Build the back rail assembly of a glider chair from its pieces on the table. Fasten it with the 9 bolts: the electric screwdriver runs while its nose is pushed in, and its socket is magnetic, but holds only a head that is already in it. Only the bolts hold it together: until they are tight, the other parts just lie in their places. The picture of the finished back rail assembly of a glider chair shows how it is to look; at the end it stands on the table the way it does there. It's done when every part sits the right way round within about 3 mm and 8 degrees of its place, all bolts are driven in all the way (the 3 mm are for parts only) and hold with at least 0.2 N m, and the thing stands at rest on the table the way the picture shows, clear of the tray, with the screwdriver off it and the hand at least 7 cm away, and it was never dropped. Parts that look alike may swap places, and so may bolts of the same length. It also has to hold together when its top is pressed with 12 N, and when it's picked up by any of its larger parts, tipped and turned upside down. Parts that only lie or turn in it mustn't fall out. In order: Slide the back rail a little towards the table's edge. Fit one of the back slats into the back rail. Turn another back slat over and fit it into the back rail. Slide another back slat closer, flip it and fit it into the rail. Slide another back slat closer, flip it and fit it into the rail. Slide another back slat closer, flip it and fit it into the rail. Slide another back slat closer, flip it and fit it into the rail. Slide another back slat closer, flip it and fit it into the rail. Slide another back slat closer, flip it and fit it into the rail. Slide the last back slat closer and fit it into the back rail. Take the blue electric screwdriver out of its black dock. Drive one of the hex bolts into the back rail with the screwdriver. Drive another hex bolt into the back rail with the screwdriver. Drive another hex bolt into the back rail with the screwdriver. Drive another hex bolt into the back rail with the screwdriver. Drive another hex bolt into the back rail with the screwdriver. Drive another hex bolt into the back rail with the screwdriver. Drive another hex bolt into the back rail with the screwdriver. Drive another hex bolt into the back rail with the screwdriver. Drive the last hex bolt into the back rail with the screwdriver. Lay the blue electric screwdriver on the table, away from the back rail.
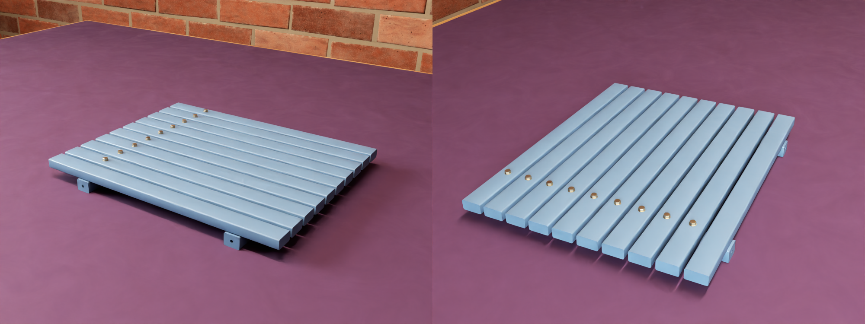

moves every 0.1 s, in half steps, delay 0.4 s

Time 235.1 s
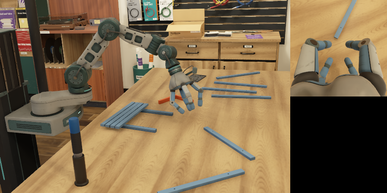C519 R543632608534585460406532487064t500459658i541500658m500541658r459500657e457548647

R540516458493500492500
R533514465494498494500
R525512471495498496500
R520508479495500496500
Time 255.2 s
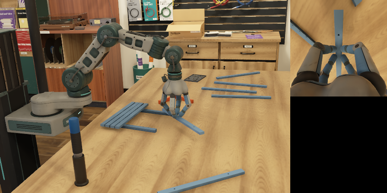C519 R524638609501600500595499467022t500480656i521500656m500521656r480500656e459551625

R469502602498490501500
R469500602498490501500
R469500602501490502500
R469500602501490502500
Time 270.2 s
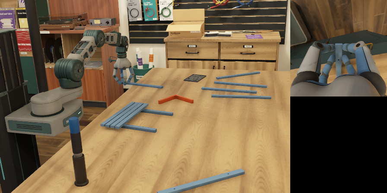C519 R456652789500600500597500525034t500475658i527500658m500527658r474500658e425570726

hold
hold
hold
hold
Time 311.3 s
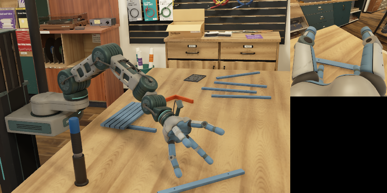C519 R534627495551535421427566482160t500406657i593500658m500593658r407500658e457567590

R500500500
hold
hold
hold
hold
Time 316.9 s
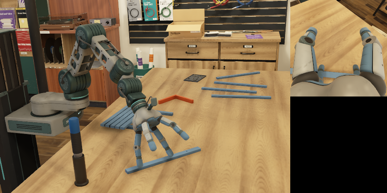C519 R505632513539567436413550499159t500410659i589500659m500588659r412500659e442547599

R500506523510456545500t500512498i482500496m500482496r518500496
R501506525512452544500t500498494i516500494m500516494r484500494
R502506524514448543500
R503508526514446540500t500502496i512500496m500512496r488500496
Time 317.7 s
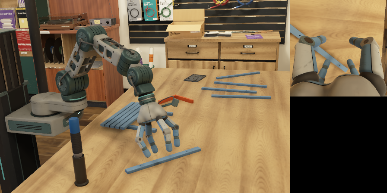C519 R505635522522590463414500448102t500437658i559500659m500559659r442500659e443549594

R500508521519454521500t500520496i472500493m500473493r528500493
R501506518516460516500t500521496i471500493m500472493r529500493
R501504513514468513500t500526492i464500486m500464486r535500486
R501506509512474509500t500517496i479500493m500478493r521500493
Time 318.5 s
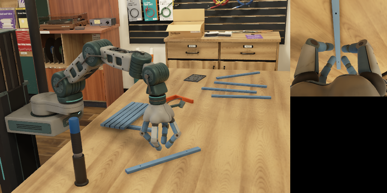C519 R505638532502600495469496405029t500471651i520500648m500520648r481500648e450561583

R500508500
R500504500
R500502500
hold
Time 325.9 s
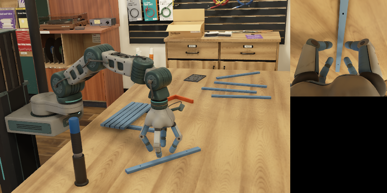C519 R505641533500600500479500402058t500461657i538500658m500538658r462500657e451565580

R494498497500438500500
R494498497500434500500
R493498495500432500500
R494498497500430500500
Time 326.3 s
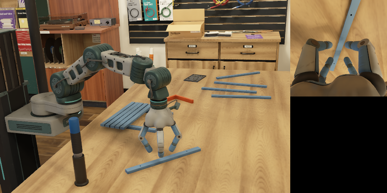C519 R505641533500600500504500400058t500461657i538500658m500538658r462500657e450565579

R494498497500430500500
R495496496500432500500
R495496496500432500500
R494498497501432502500
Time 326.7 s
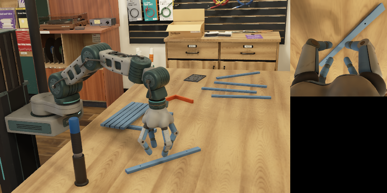C519 R503641532500600500549500413058t500461657i538500658m500538658r462500657e449564578

R494498497501432502500
R495498496500432500500
R494498494500432500500
R493498495500432500500
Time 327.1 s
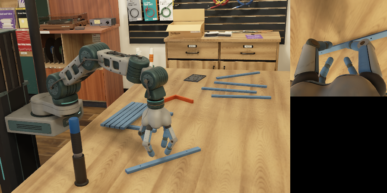C519 R502640531501600500585499448058t500461657i538500658m500538658r462500657e447563577

R494498497500432500500
R495496496500430500500
R495496496500430500500
R495498496500432500500
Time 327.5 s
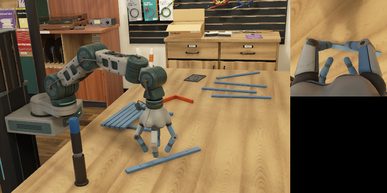C519 R501640530500600500600500496058t500461657i538500658m500538658r462500657e446563575

R494498497500432500500
R494498497500434500500
R494498497500440500500
R495498496500448500500
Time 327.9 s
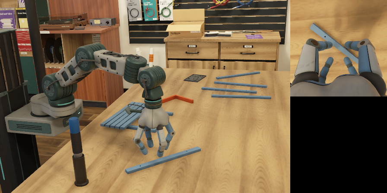C519 R500639529500600500589500545058t500461657i538500658m500538658r462500657e444563574

R496498498500458500500
R496498498500466500500
R496502498500474500500
R499508498500480500500
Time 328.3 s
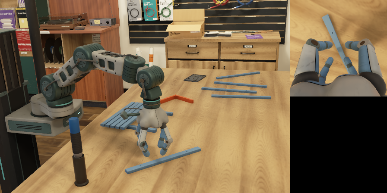C519 R498639529500600500559500581058t500461657i538500658m500538658r462500657e443563573

R500512500500488500500
R500512500
R500508500
R500506500500500500500
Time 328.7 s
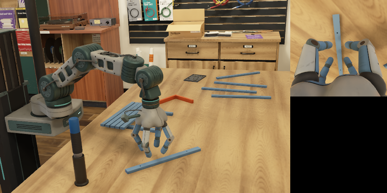C519 R498638528500600500535500594058t500461657i538500658m500538658r462500657e442563572

hold
hold
hold
hold
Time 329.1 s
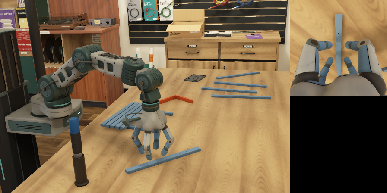C519 R498641528500600501530500595058t500461657i538500658m500538658r462500657e442564572

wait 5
R500502500
R501512502
R501522502
R502528499
R502530499
R500528500
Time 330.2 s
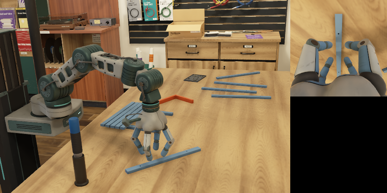C519 R498642528500600500530500595058t500461657i538500658m500538658r462500657e442564572

R501520502
R501514502
R500510500
R500508500
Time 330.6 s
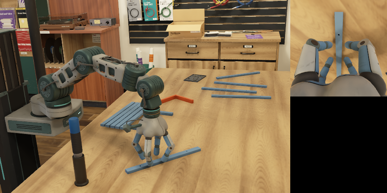C519 R498648528499600501530500595058t500461657i538500658m500538658r462500657e443566571

R500506500
hold
Rm500501500
hold
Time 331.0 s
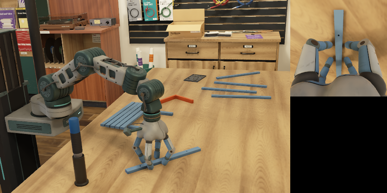C519 R498650528500600500530500595058t500461657i538500658m500538658r462500657e443567571

hold
hold
R500500500
R500498500
R500494500m500501500
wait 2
Rt500504500i496500500m500496500r503500500
Rt500505500i495500500m500495500r504500500
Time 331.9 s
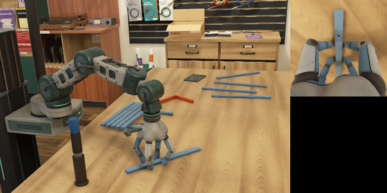C519 R498651528499600500530500595058t500461657i538500658m500538657r462500657e443567571

Rt500505500i494500500m500495500
Rt500505500i494500500m500495500r504500500
Rt500505500i495500500m500495500r504500500
Rt500505500i495500500m500495500r504500501
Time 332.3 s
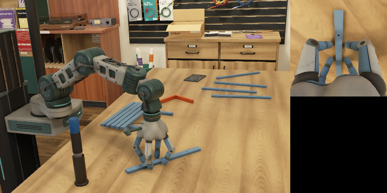C519 R498650528500600500530500595058t500462657i538500658m500539657r462500657e443566571

Rt500505500i495500500m500495500r504500501
Rt500505500i495500500m500495500r504500500
Rt500505500i495500500m500495500r506500500
Rt500505500i494500500m500495500r506500500
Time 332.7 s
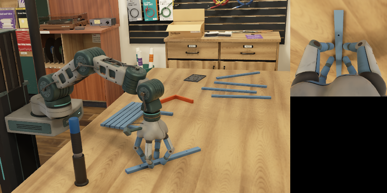C519 R498650528500600500530500595045t500469657i531500658m500532657r467500657e443566571

Rt500501500i500500499m500495500r505500500
Rm500500499r505500500
Rt500503499i495500498m500497499r503500499
Rt500508497i487500496m500490496r509500496
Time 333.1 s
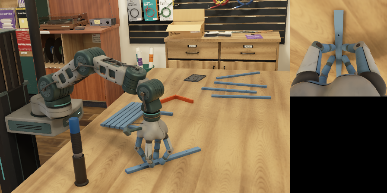C519 R498650528500600500530500595034t500474658i526500658m500527658r471500658e443566571

Rt500512495i481500493m500483493r515500493
Rt500508496i487500495m500487495r511500495
Rt500504499i493500498m500494498r505500498
R500504500t500504499i493500497m500494498r505500498
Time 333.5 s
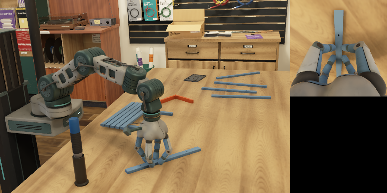C519 R498650528500600500530500595031t500476658i525500657m500526658r476500658e443566571

Rt500504498i492500496m500493497r506500497
Rt500505498i490500496m500492497r508500497
Rt500506497i489500495m500491496r509500496
Rt500507497i488500494m500489495r510500495
Rt500508497i487500494r511500495
Rt500508496i486500493m500487494r512500494
Rt500509496i484500492m500486493r513500493
Rt500510495m500485492r514500493
hold
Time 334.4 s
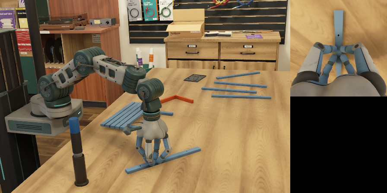C519 R498649528500600500530500595022t500480656i520500656m500521656r480500656e443566571

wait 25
R500500500
R500494500
R500484500
R500472500
R501462502
R500456504
R499460519500502500500e487480510
R496468537500504500500
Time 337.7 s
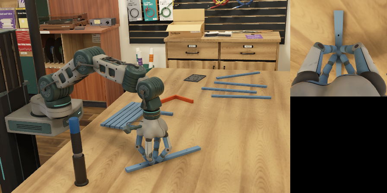C519 R498647528499600500530500595022t500480656i520500656m500521656r480500656e443566571

R492482558500506500500
R493492578500508500500
R492498593500510500500
R490498598502512499500
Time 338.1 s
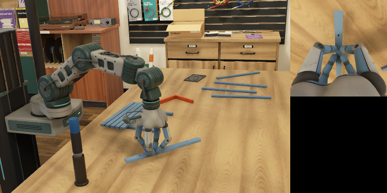C519 R498639531500600500531500595022t500480656i520500656m500521656r480500656e441562573

R490498601502512499500
R491498603501512502500
R489498604501512502500
R491500603503512501500
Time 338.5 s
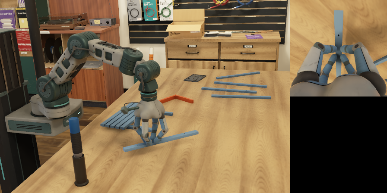C519 R496638548500600499537501593022t500480656i520500656m500521656r480500656e437553581

R489500604503510501500
R489500604501510502500
R491498603500512500500
R491498603500512500500
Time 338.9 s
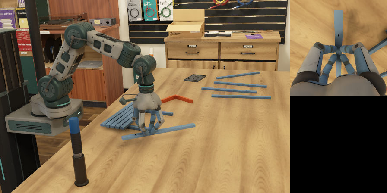C519 R494638569500600499546501589022t500480656i520500656m500521656r480500656e432545592

R491500603503510501500
R492500605503510501500
R492500602500512500500
R490500601500512500500
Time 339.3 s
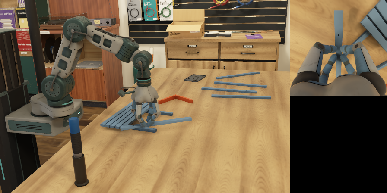C519 R492638591500600499553501585022t500480656i520500656m500521656r480500656e429540602

R487500600503512501500
R490500601503512501500
R490502601500510500500
R491502603500510500500e507502535
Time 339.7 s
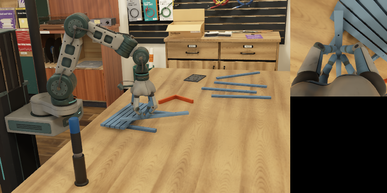C519 R490638613500600499560501580022t500480656i520500656m500521656r480500656e427537611

R490500601501512502500
R491500603503512501500
R491500607502510499500
R492500605500512500500
